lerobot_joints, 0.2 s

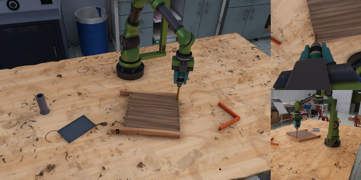R joints -14 14 10 107 -22 70 30, 353 143 160, 1 0 -100, -40 -91 0, 35. Camera 1163 -335 857, -74 23 -64, 30 95 0
{"j1.pos": -13.9, "j2.pos": 13.6, "j3.pos": 9.7, "j4.pos": 107.0, "j5.pos": -22.2, "j6.pos": 69.7, "j7.pos": 29.5, "grip.pos": 38}

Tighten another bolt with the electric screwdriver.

{"j1.pos": -13.9, "j2.pos": 13.7, "j3.pos": 9.6, "j4.pos": 107.4, "j5.pos": -22.1, "j6.pos": 69.0, "j7.pos": 29.9, "grip.pos": 1}
